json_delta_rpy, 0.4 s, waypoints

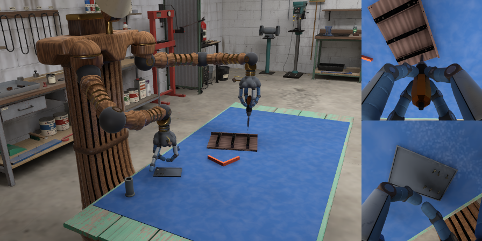R 424 -80 56, 0 0 -100, -100 -3 0, 6, tips 0 -13 163, 146 0 158, 0 12 162, -142 0 161. L 686 504 252, 2 -6 -100, -66 75 -5, 24, tips 0 21 179, 21 0 178, 0 -23 179, -22 0 178. Base. Camera 1338 -1447 866, -48 81 -33, 87 50 -3

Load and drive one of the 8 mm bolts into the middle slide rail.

{"right": {"position": {"x": -0.4, "y": 0.1, "z": -6.2}, "rotation": {"roll": 0.1, "pitch": 0.0, "yaw": -0.4}, "grip": 0.02, "thumb": {"thumb_x": 0.0, "thumb_y": 0.2, "thumb_z": -0.3}, "index": {"index_x": -0.5, "index_y": 0.0, "index_z": 0.7}, "middle": {"middle_x": 0.0, "middle_y": 0.1, "middle_z": 0.0}, "ring": {"ring_x": -4.5, "ring_y": 0.0, "ring_z": -3.9}}, "left": {"position": {"x": 2.6, "y": 9.6, "z": -22.1}, "rotation": {"roll": 1.7, "pitch": -0.6, "yaw": 3.6}, "grip": 0.05, "thumb": {"thumb_x": 3.0, "thumb_y": -26.2, "thumb_z": -16.2}, "index": {"index_x": -31.8, "index_y": 0.1, "index_z": -19.9}, "middle": {"middle_x": -0.6, "middle_y": 38.0, "middle_z": -26.0}, "ring": {"ring_x": 29.1, "ring_y": 0.3, "ring_z": -18.1}}, "base": {"forward": 0.0, "left": 0.4, "turn_left": 0.0}}
